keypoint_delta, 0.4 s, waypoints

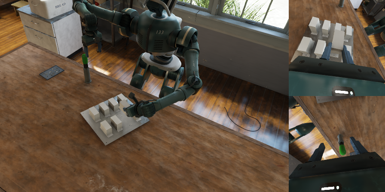R -265 808 1232, -1 100 0, -72 -1 -69, 82. L -38 949 911, -48 62 62, 79 0 61, 32. Base. Camera 1091, 4 68 73, 100 -5 0

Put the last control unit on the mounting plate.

R500500500501500499499499501 L501545500472500480524500520 B500500500
